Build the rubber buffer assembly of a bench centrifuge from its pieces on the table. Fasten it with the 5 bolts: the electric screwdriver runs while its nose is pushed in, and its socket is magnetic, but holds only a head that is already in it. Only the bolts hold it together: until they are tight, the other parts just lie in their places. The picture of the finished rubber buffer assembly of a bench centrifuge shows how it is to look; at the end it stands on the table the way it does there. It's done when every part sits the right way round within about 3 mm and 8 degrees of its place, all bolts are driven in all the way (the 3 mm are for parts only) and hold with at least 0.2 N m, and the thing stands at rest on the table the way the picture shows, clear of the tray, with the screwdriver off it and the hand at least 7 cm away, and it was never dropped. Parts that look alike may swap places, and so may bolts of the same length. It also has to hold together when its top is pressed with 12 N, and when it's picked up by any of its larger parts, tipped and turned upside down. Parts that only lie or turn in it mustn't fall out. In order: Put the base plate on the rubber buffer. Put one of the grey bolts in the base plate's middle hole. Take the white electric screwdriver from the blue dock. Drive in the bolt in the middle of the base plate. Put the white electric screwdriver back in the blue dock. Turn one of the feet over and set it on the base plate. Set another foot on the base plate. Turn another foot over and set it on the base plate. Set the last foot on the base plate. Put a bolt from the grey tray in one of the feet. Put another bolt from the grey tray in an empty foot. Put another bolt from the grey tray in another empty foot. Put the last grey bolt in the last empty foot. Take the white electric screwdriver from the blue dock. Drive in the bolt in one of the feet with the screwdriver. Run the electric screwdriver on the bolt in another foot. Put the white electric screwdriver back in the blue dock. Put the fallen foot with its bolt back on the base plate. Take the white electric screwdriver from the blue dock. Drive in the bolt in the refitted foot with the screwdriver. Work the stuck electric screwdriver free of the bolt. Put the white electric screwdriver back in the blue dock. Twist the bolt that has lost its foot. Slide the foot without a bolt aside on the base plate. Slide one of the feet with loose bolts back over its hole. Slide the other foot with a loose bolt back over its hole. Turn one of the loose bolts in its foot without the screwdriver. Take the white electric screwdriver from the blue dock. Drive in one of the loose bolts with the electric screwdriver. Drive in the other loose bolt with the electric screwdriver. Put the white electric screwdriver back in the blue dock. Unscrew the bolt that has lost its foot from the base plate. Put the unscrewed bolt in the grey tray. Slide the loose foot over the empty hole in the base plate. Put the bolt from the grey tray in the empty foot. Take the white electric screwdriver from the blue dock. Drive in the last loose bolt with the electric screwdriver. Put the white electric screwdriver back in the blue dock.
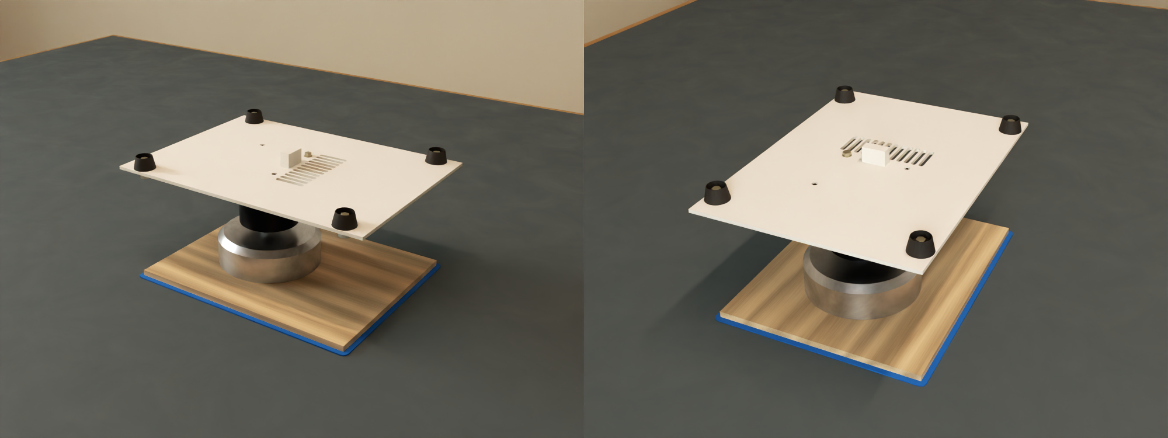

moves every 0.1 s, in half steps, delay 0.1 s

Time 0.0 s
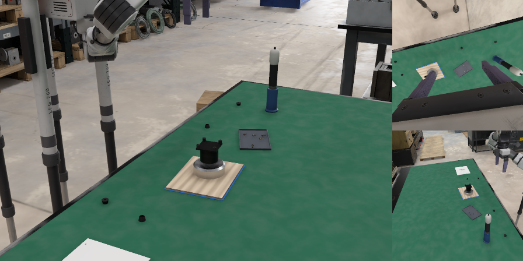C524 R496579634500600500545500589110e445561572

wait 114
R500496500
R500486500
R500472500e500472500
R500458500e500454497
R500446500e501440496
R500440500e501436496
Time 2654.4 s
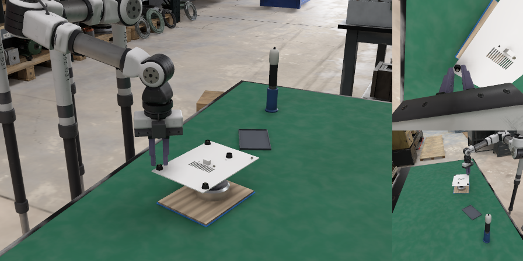C524 R474642518498600501599501511018e394560551

R502488501
R502480504
R506468509498498499500
R510454517498492499500
R517442533500486500500
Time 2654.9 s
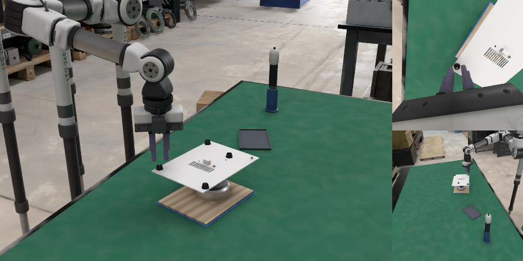C524 R475637519500600501599500512018e394556552

R527434548500480500505
R539432565500472500500
R546434575500466500500
R553438585502464501500
R557446591502462501505
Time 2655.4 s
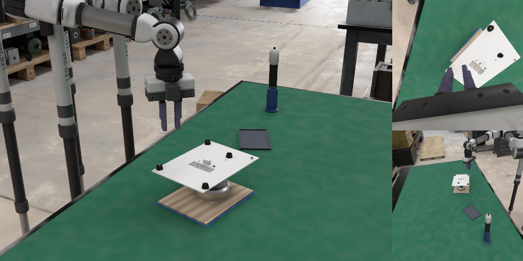C524 R483621533499600500594501534023e397547552

R558456596502462501500
R557464601501462498500
R554468604501462498500
R554470604500462500506
R557474601500462500500
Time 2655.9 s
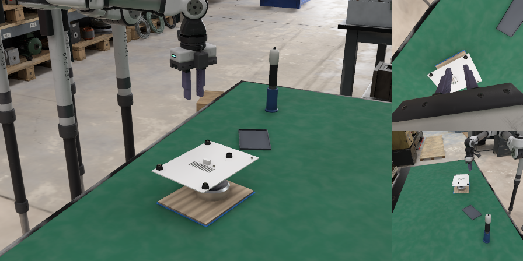C524 R497610558499600500578501562034e410542547

R558476602500462500500
R559474605503462500500e592480487
R558476609503462500505
R556480605501462498500e604496491
R555486599500462500500e612524487
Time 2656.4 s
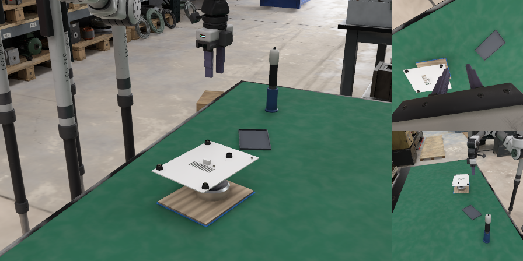C524 R512604585499600500553501584039e434537544

R556490598500462500500
R560490600500462500506
R561488601501462498500
R560488603501462498500
R561494601501460498500
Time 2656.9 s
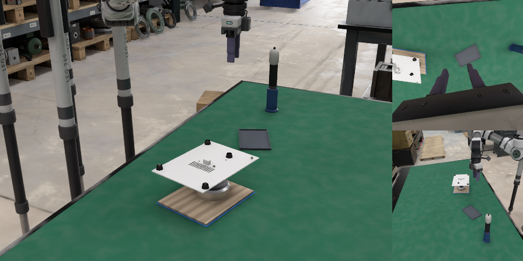C524 R526601610499600499523501597045e464539547

R562496604500460500505
R560498606500462500500
R558496606501462498500
R556498605501462498500
R557500603501462498506
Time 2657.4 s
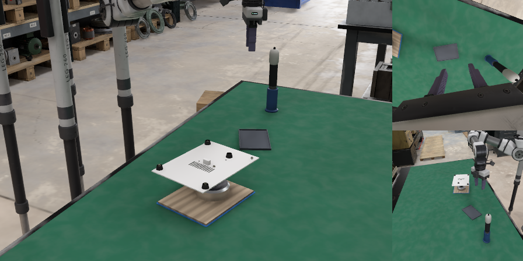C524 R541600636500600499489501599050e493540563

R559502605501462498500
R560502603501462498500
R560504603500464500500
R558508599500466500500
R552510587501472498500
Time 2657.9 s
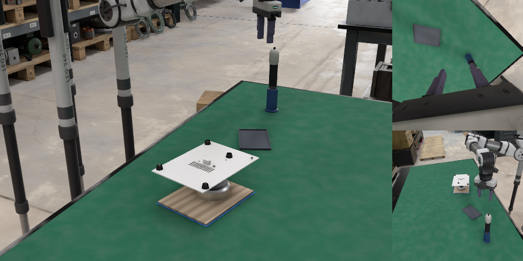C524 R555601662499600499458500591056e514543585

R541510569501480498504
R528506549501488498500
R519504532500492497500
R509504514
hold
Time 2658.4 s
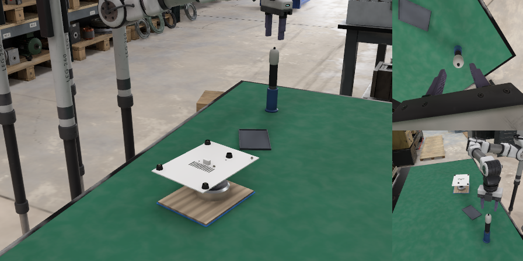C524 R563603676500600499446501584056e520546597

hold
hold
hold
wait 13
R500504500
R501516498
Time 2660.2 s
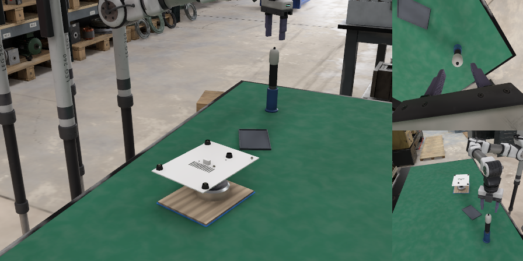C524 R563603676501600500446501584060e520546596

R501536498502500501492
R502562497
R502580497500500500500
R501584498e507532500
R500574503
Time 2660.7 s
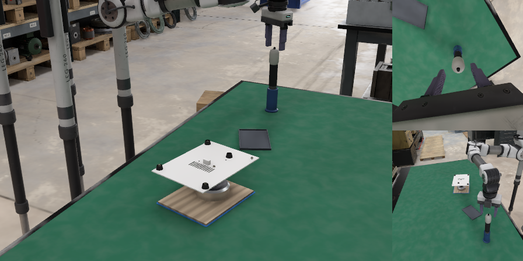C524 R563616675500600500446500584056e522553596

R500556503
R500536500
R501516498
R500504500
R500500500500500500460
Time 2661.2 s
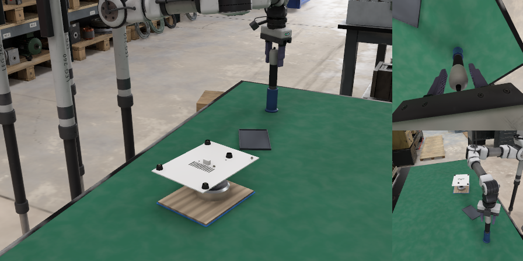C524 R563626676500600500446500584052e522557596

R500500500500500500460
R500500500500500500460
hold
R500500500500500500460
R500500500500500500490
R500500500500500500490
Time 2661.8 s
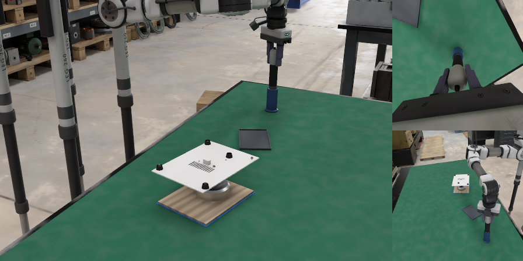C524 R563626676500600500446500584035e522557596

R500500500500500500490
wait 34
R500496500
R500486500
R500470500
R502450501
R500430503
R499408504
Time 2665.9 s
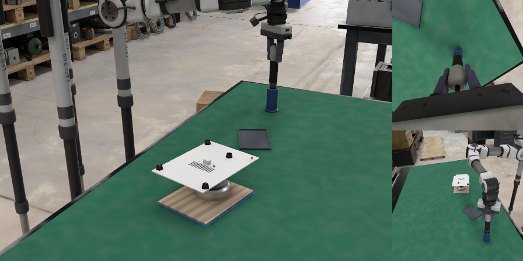C524 R564620676500600500446500584034e522552596

R498392503
R494392495500502500500
R486406482500504500500
R477426460500508500500
R466444439500514500500
